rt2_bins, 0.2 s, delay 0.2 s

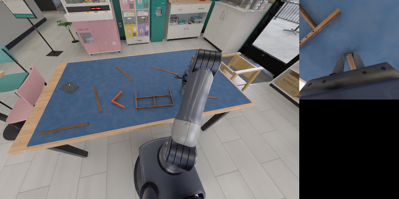R 527 -265 17, 0 1 -100, 92 -39 0, 31. Base. Camera 14 137 687, 59 -12 -80, -20 -98 0

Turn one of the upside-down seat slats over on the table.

0 128 127 126 128 128 128 184 128 128 128
